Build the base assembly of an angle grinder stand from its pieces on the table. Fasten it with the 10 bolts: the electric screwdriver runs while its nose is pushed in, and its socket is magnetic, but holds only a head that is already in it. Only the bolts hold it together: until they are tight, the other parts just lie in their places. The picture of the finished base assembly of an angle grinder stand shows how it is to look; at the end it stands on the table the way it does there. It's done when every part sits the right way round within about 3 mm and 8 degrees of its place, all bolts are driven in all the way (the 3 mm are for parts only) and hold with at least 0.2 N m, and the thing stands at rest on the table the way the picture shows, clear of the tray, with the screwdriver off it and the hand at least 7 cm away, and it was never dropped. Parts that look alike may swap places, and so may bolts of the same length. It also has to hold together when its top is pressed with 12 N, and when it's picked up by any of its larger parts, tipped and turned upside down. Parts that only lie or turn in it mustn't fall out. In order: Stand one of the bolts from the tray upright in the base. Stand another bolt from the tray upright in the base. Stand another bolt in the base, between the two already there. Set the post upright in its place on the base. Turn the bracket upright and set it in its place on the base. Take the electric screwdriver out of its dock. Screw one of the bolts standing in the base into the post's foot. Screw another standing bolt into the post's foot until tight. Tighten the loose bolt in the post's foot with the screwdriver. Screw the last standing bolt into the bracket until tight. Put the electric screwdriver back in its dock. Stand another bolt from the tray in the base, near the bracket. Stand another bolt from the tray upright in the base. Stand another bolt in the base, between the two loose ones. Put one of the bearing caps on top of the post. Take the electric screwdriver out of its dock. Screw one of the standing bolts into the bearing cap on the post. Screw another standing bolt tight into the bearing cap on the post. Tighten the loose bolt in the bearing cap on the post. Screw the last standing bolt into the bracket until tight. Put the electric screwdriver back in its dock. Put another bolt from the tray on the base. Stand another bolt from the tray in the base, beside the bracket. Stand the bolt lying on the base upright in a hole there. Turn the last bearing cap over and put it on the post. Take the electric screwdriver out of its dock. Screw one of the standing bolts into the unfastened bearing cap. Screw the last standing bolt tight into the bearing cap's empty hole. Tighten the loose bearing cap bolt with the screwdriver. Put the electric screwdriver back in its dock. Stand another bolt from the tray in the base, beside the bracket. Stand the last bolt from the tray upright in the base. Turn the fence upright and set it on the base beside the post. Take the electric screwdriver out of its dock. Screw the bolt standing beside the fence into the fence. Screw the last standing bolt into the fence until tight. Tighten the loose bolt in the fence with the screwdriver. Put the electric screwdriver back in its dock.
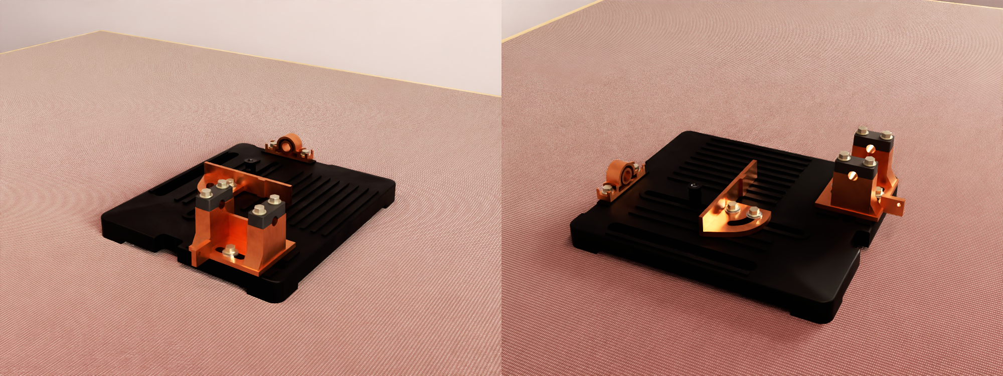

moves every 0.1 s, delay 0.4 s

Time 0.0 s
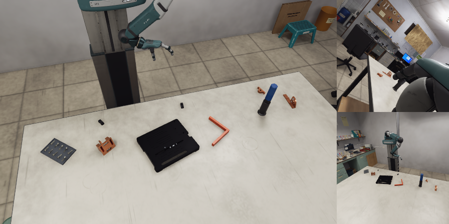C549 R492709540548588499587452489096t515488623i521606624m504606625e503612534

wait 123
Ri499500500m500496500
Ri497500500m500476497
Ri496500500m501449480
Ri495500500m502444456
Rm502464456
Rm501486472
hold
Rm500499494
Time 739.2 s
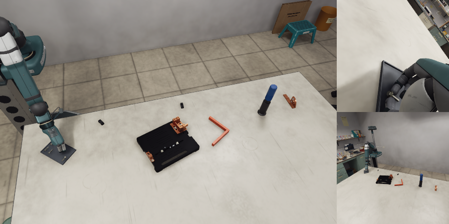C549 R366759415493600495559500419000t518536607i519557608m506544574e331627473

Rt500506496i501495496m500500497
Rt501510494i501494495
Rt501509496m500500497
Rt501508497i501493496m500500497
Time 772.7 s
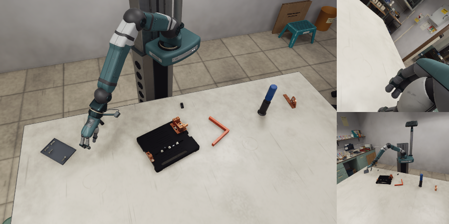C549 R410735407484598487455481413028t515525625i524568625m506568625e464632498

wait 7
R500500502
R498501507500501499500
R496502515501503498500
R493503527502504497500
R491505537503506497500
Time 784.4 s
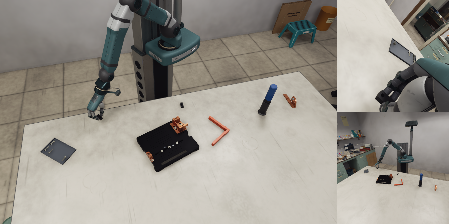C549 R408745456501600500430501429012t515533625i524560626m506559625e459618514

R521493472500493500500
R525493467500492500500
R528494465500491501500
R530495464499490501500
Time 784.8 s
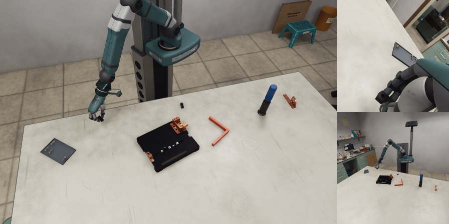C549 R412743451501600501433501425012t515533625i524560626m506559625e461618513

R533495465499491501500t502509497
R535495466499491500500
R536495467500491500500
R536495468500491500500t501509498
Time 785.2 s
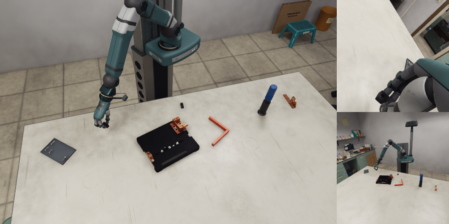C549 R422741437500600501443501418012t515533625i524560626m506559625e467619508

R537495469500491500500
R539494471499491501500
R540494472499490501500
R542494472499490501500
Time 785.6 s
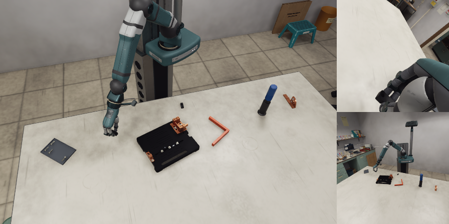C549 R436739424500600501455500411011t516533624i524560626m506559625e473620503

R543493473500491500500
R544493474500491500500
R545493476499491500500
R546495478499491500500
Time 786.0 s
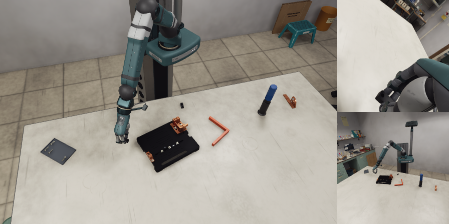C549 R451737412498600500467499405011t516533625i524560626m506559625e480621499

R548495480499491500500
R549495481499491500500
R550495482499490500500
R551495484500490500500
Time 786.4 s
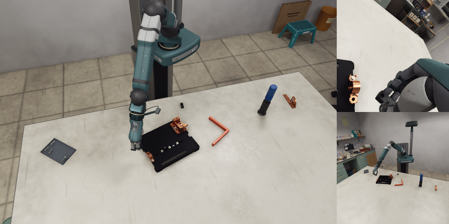C549 R471734401498600499481499402011t516533625i524560626m506559625e487622495

R549495486500491500500
R545495489499492500500
R535496491499494500500
R524497494499496500500
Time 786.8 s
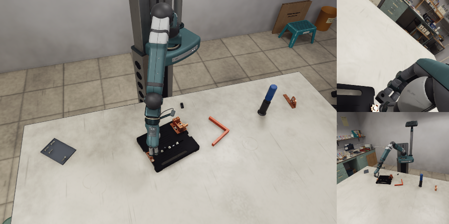C549 R489732394497600498493498400011t516533625i524560626m506559625e496624492

R514498497t500508497
R507499499
hold
R501500500500500500500t500508498
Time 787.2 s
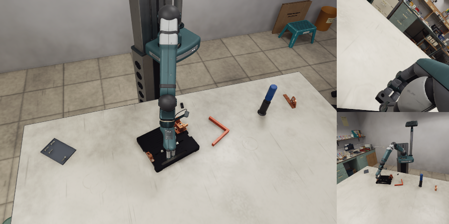C549 R503730390497600497502497400011t516533625i524560626m506559625e501625491

hold
hold
hold
B500500502
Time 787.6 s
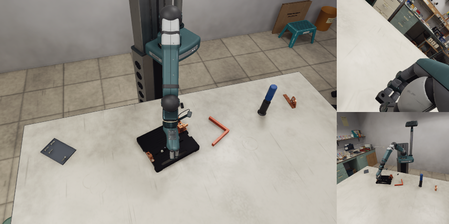C549 R505730390497600497503497400011t516533624i524560626m506559625e502625491

R505500501500499500500 B500500510
R515500502500498500500 B500500524
R529499503500495500500 B500500540
R537499505500494500500 B500500553
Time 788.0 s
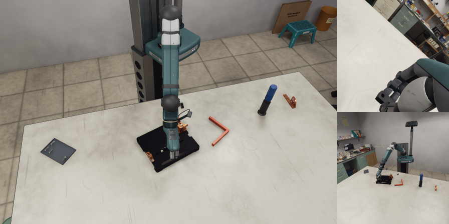C549 R506730390497600497503497400012t516533625i524560626m506559625e502625491

R539500508500494500500 B500500563
R534500509500494500500 B500500571
R528500509500495500500 B500500576
R521500509500497500500 B500500578
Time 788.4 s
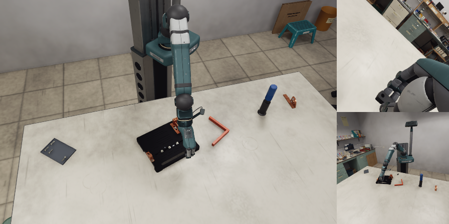C549 R539730396498600497522497402012t515533625i524560626m506559625e514625493

R513500507500498500500 B500500577
R504499503 B500500573
R496500497500501500500 B500500565
R488500491500503500500i500495498 B500500554
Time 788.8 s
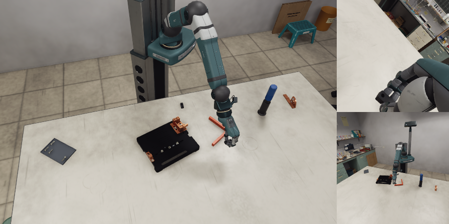C549 R580730412499600497545497411011t515533625i524560626m506559625e534625502

R482500486500504500500t501508498 B500500542
R477500481500505500500 B500500529
R472500477500506500500i499496499 B500500514
R469500475500507500500 B496500504
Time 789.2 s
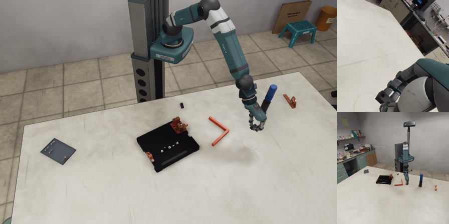C549 R607730431500600496561497421011t515533625i524560626m506559625e546625510

R471500478500506500500 B488500499
R479499485500504500500 B476500499
R487498493 B466500499
R493499497 B456500500
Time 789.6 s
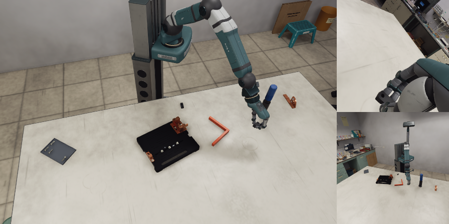C549 R604730428499600496559497419011t516533625i524559625m506559625e544625510

B448500500
R499500500500500500500 B440500500
B435500500
B431500500
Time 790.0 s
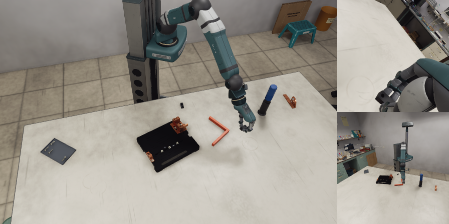C549 R586730428499600496555498417011t516533625i524559626m506559625e530625512

B429500501
B428500501
B430500500
B433500500
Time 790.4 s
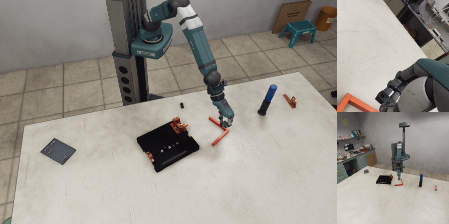C549 R560730435499600496555498417011t516533625i524559626m506559625e505625520

B439500500
B445500500
B453500500
B462500500
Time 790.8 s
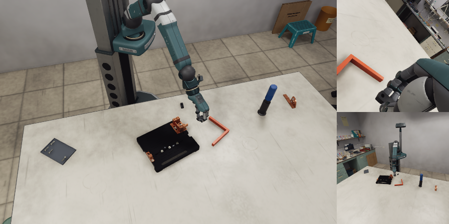C549 R533730444499600496555497417011t516533625i524559626m506559625e477625528

B473500500
B483500500
hold
B499500498
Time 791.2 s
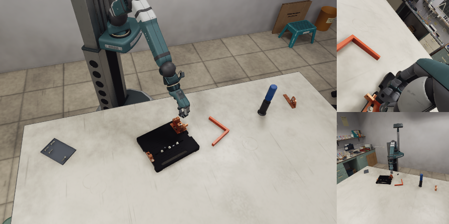C549 R512730450499600496555497417011t516533625i524559626m506559625e458625534

R499500498 B501500496
R497500497500501500500
R498499499
R501500501500500500500
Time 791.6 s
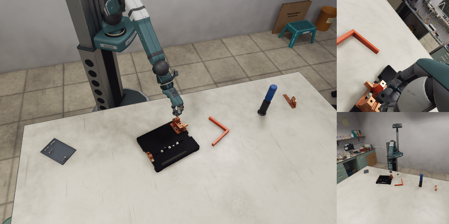C549 R510730451499600496555497417011t516533625i524559626m506559625e454625535

R503500502
hold
hold
hold
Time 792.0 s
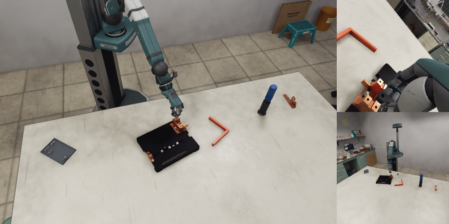C549 R508730450499600496554497416011t516533625i524559626m506559625e453625535

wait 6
Rt502508498
R501501500
R501503500
R502506499
R502508499
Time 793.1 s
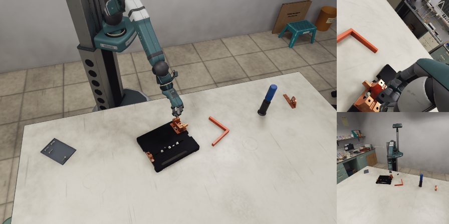C549 R509730450499600497555498416011t516533625i524559626m506559625e454625535

R501510500
R501511500t501509498
R501509499
R501505499
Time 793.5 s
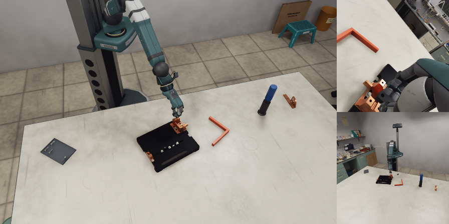C549 R510732450499600497555498416011t516533625i524560626m506559625e454627534

R500502500500500500500
Rt500508498
hold
hold
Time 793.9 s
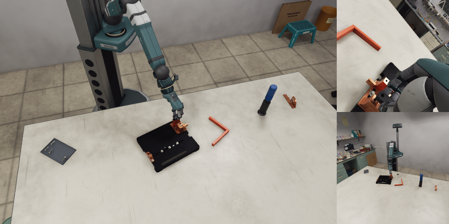C549 R510736450499600497555498416011t516533625i524560626m506559625e455629533

hold
hold
hold
hold
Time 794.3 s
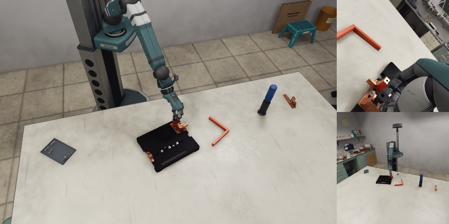C549 R510736450499600497555498416011t516533625i524560626m506559625e455629533

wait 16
R500502500
R500504500501500500500
R500506499
R500507499501501500500
R500506500
R500504500
R500502500
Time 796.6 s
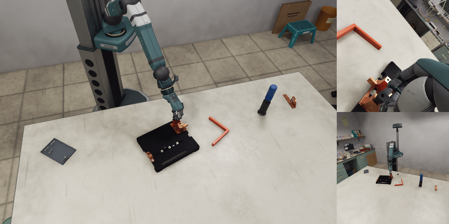C549 R510737450499600497554498416011t516533625i524560626m506559625e456630532

R500502500
hold
hold
hold
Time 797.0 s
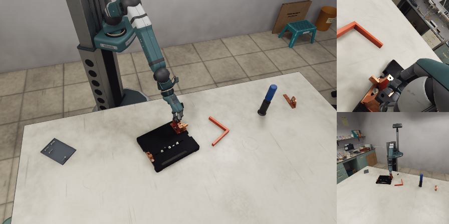C549 R510739450499600498554499416011t516533625i524560626m506559625e456631531

hold
hold
hold
hold
hold
hold
hold
hold
hold
Rt500507498
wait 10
Rt500504499i500498499m500498499
Rt500501500i500499500m500499500
Rt500498500i500502500m500502500
Rt500494500i500506500m500506500
Rt500490500i500509500m500509500
Rt500492500
Rt500495500
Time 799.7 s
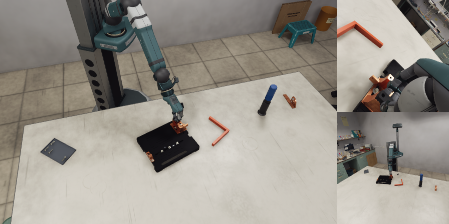C549 R510740450499600498554499416010t515534625i524559625m506559625e456631531

hold
hold
hold
Rm500501500
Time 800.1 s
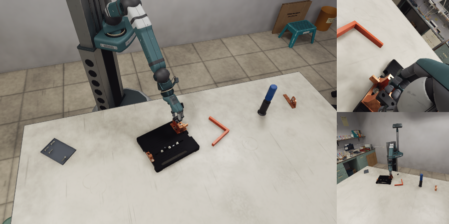C549 R510740450499600498554499416027t515526624i524567625m506567625e456631531

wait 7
R500498500
R500495501
R498488500
R496480498500501500500
R494476495
R493479495501501500500
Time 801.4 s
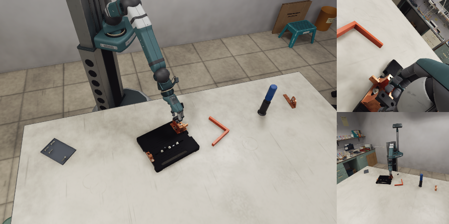C549 R510739450499600498554499416027t515525624i524567625m506568625e456631532

R494486496501501500500
hold
R499498499500500500500
hold
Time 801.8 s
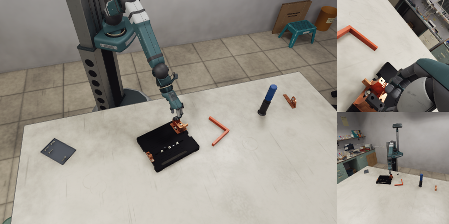C549 R507730448499600498552499415027t515525624i524567625m506568625e453627534

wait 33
Rt500501500
Rt515506500i500503498m500501500
Rt539524492i499506492m499506496
Rt550542477i499509485m499507492
Rt537557461i499511483m499514491
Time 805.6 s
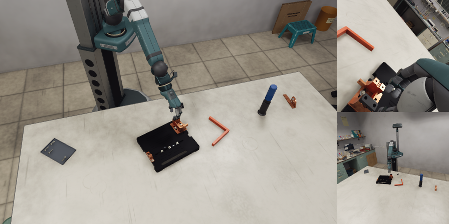C549 R507729448499600498552499415027t515525624i524567625m506568625e453626534

Rt511552460i500509488m499512491
Rt498532475
Rt496514488i500502498m499504496
Rt498504497m500501498
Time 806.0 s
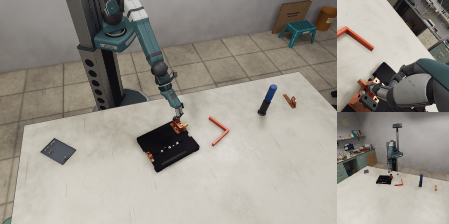C549 R507729448499600499552499415000t567563606i523575611m506575618e453626534

Rt499501500
Rt499501500
hold
hold
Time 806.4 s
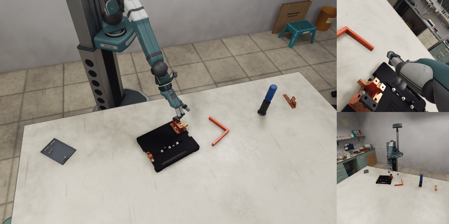C549 R507729448499600498552499415000t565595580i523580605m505584611e453626534

hold
B504500500
B514500500
B529500500
B544500500
B555500500
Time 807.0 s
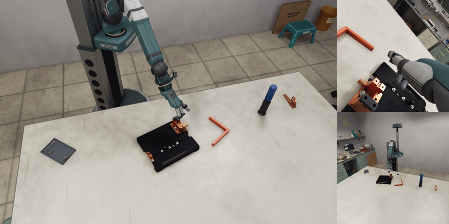C549 R507729448499600498552499415000t564596580i523580605m505584611e453626534

B561500500
B561500500
B556500500
B547500500
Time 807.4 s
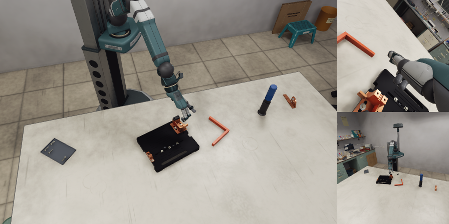C549 R520729444499600498552499415000t564596580i523580605m505584611e469626529

B535500500
B519500500
hold
hold
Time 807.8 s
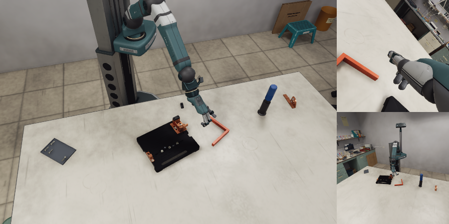C549 R543729437499600499552499415000t564596580i523580605m505584611e490626522

hold
hold
hold
hold
